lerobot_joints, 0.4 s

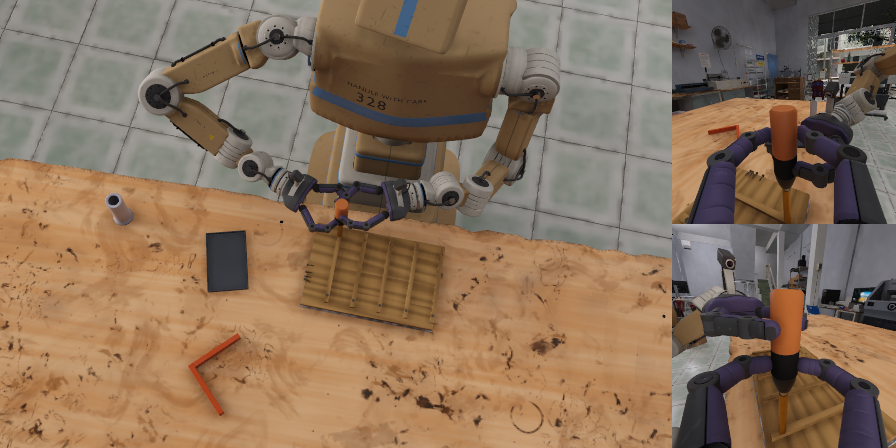R joints 60 64 -104 128 21 8 142, 350 -87 143, 38 92 -2, 92 -38 0, 23, tips 0 -19 130, 0 20 131. L joints 12 2 -26 123 -49 -24 123, 348 -89 184, 36 -93 0, -93 -36 0, 23, tips 0 20 145, 0 -19 144. Torso joints 388. Base. Camera 995 -35 1742, -37 -4 -93, -16 99 2
{"right_j1.pos": 59.8, "right_j2.pos": 63.7, "right_j3.pos": -103.5, "right_j4.pos": 128.1, "right_j5.pos": 20.9, "right_j6.pos": 7.8, "right_j7.pos": 141.8, "right_grip.pos": 18, "right_thumb_x.pos": 0.0, "right_thumb_y.pos": -19.2, "right_thumb_z.pos": 130.2, "right_index_x.pos": 0.0, "right_index_y.pos": 20.2, "right_index_z.pos": 130.7, "left_j1.pos": 12.2, "left_j2.pos": 2.3, "left_j3.pos": -25.8, "left_j4.pos": 122.8, "left_j5.pos": -48.6, "left_j6.pos": -24.1, "left_j7.pos": 122.9, "left_grip.pos": 18, "left_thumb_x.pos": 0.0, "left_thumb_y.pos": 20.4, "left_thumb_z.pos": 145.0, "left_index_x.pos": 0.0, "left_index_y.pos": -19.2, "left_index_z.pos": 144.5, "t1.pos": 388.0, "forward.pos": 0.0, "left.pos": 0.0, "turn_left.pos": 0.0}

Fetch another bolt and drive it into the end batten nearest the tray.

{"right_j1.pos": 60.1, "right_j2.pos": 64.0, "right_j3.pos": -103.3, "right_j4.pos": 128.4, "right_j5.pos": 20.4, "right_j6.pos": 7.5, "right_j7.pos": 142.3, "right_grip.pos": 6, "right_thumb_x.pos": 0.0, "right_thumb_y.pos": -2.1, "right_thumb_z.pos": 119.9, "right_index_x.pos": 0.0, "right_index_y.pos": -5.6, "right_index_z.pos": 114.1, "left_j1.pos": 12.7, "left_j2.pos": 2.3, "left_j3.pos": -25.9, "left_j4.pos": 123.4, "left_j5.pos": -49.0, "left_j6.pos": -24.8, "left_j7.pos": 123.9, "left_grip.pos": 6, "left_thumb_x.pos": 0.0, "left_thumb_y.pos": -4.6, "left_thumb_z.pos": 133.4, "left_index_x.pos": 0.0, "left_index_y.pos": 17.3, "left_index_z.pos": 125.7, "t1.pos": 387.7, "forward.pos": 0.1, "left.pos": 0.1, "turn_left.pos": 0.0}
